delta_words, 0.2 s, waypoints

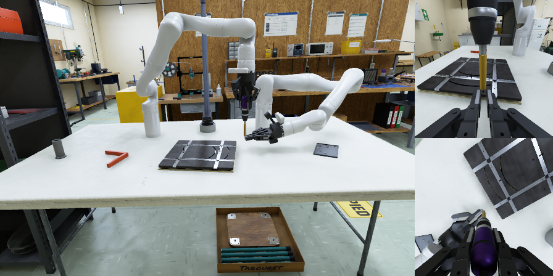R 161 203 1015, -1 100 -1, -76 0 65, 31. L 185 357 1015, -98 22 2, 2 0 100, 10. Camera 430, -1 33 94, 100 4 0

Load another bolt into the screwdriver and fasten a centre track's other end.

R up 2 away 1 tipaway 0 close 10 L near 1 tipaway 0 open 1
